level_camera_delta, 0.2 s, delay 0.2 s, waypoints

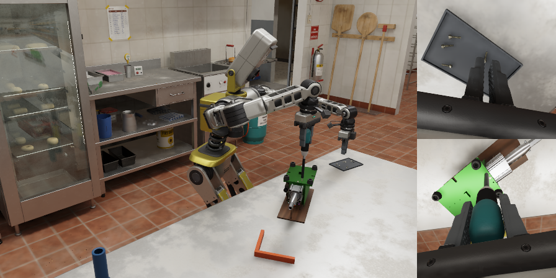R 371 510 1310, 0 100 0, -72 0 -70, 35. L 697 735 1748, 0 100 -1, 60 0 80, 8. Base. Camera 798, 0 35 94, 100 1 0

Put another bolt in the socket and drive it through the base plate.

R498505501500498500490 L501500500500500500501 B500500500
